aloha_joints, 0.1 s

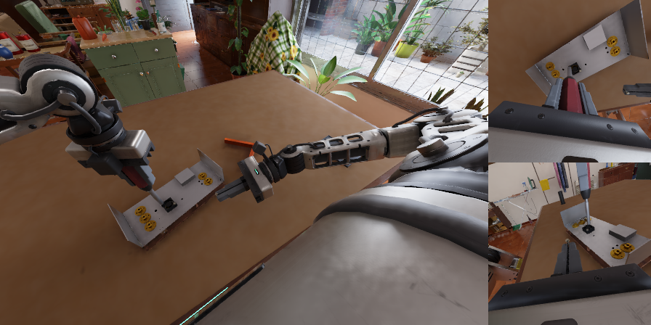R joints 23 73 -63 122 -25 28 -110, 308 -105 93, 17 96 -24, 98 -18 -2, 2. L joints 90 23 -86 102 -89 94 50, 403 39 164, 0 0 -100, -50 -87 0, 28. Torso joints 359. Base. Head -33 50. Camera 104 -42 468, 54 -35 -76, -55 -84 0
[1.568, 0.396, -1.503, 1.787, -1.558, 1.636, 0.866, 0.26, 0.396, 1.274, -1.096, 2.136, -0.435, 0.482, -1.911, 0.01, 0.359, 0.000, 0.000, 0.000, -0.577, 0.872]

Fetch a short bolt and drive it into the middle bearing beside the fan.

[1.559, 0.398, -1.510, 1.788, -1.569, 1.625, 0.865, 0.00, 0.395, 1.255, -1.097, 2.137, -0.444, 0.470, -1.918, 0.00, 0.358, 0.000, 0.000, 0.000, -0.575, 0.870]
